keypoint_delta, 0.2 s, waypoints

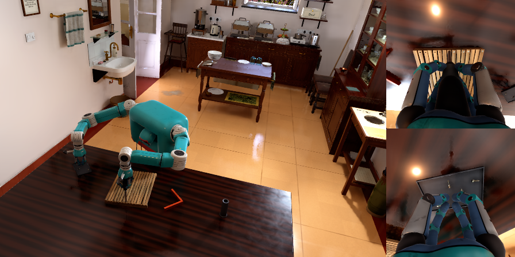R -672 1260 1639, 1 100 -1, 41 1 91, 12, tips 0 -12 123, 13 0 123, 0 13 123, -13 0 123. L -300 1149 1317, -4 100 0, -77 -3 -64, 22, tips 0 19 122, 19 0 122, 0 -16 121, -15 0 122. Base. Camera 2069, 4 49 87, 100 -8 0

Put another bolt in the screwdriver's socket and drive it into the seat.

R500500499502501505498501497t500500500i500500500m500500500r500500500 L500506499512500511489499492t499477487i466503474m496526482r528503481 B500500500
